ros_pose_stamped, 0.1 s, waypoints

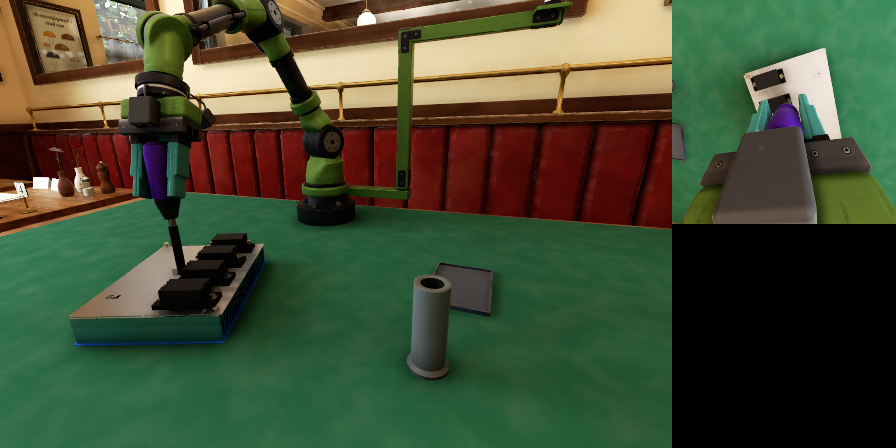R 515 -4 193, 34 10 -93, 28 -96 0, 41. Camera 831 410 283, -86 -40 -31, -40 91 -4
pose: {position: {x: 0.5151, y: -0.0044, z: 0.1930}, orientation: {x: -0.973, y: -0.140, z: -0.180, w: 0.026}}
gripper: {position: 0.0406}

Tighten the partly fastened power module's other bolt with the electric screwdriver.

pose: {position: {x: 0.5142, y: -0.0046, z: 0.1906}, orientation: {x: -0.974, y: -0.140, z: -0.178, w: 0.027}}
gripper: {position: 0.0012}
